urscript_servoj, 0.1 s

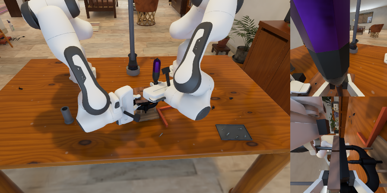R joints 3 45 18 109 72 85 -60, 488 19 133, -51 86 0, 0 0 -100, 34. L joints -10 37 25 108 41 105 31, 454 103 207, -84 -53 -9, -53 85 -7, 12. Camera 1118 3 669, -78 6 -63, 7 100 1
servoj([0.0592, 0.7781, 0.3207, 1.9093, 1.2486, 1.4869, -1.0511]) # right
rq_move(148) # right
servoj([-0.1729, 0.6474, 0.4329, 1.8777, 0.7083, 1.8267, 0.5434]) # left
rq_move(216) # left

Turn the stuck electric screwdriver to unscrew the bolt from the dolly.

servoj([0.0582, 0.7769, 0.3195, 1.9099, 1.2446, 1.4888, -1.0497]) # right
rq_move(255) # right
servoj([-0.1725, 0.6456, 0.4333, 1.8796, 0.7119, 1.8210, 0.5404]) # left
rq_move(254) # left
